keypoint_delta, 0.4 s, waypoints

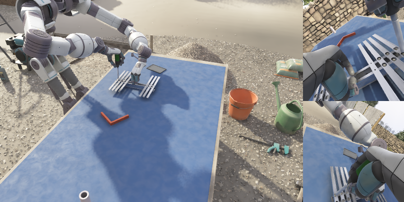R -243 803 1556, 15 98 11, 78 -19 59, 21, tips 22 37 153, 34 78 154, 8 79 154. L -106 938 1498, -4 99 -13, 30 14 94, 0, tips 24 -45 133, 27 -72 135, 9 -54 92. Base. Camera 968, 1 59 81, 100 -2 0

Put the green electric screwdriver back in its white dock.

R505460495509497509486504489t503524492i498488497m500489495 L501491503501500503498499495t500502500i500500500m500500500 B500500500
